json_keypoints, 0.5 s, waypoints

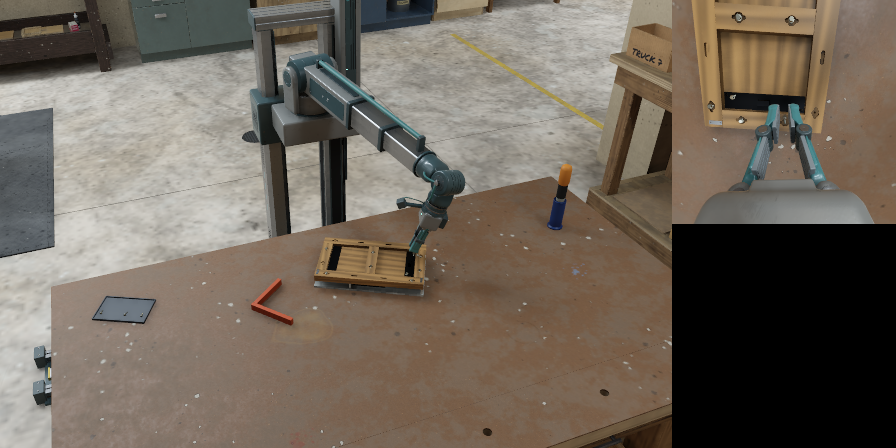R 743 105 83, -13 -32 -94, -93 36 1, 11. Base. Camera 2134 -567 1209, -79 25 -56, 31 95 -2
{"arm": {"points": [758.5, 143.5, 195.7, 757.5, 99.7, 83.0, 728.4, 110.8, 83.2]}, "base": [0.0, 0.0, 0.000]}

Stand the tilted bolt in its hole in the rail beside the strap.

{"arm": {"points": [756.8, 147.8, 174.7, 758.3, 104.1, 61.8, 728.8, 114.3, 61.8]}, "base": [0.0, 0.1, 0.000]}
